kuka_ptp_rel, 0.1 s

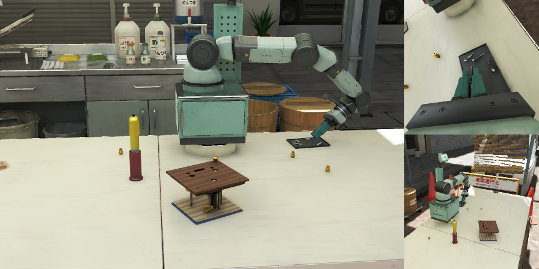R joints -82 84 24 54 -25 96 23, -8 423 42, 10 -75 -66, -98 4 -19, 11. Camera 1838 -210 707, -94 9 -33, 9 100 1

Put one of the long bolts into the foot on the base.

PTP_REL {A1 2.33, A2 -3.88, A3 -0.32, A4 8.03, A5 -0.71, A6 -5.80, A7 1.18}
GRIP(0.0)
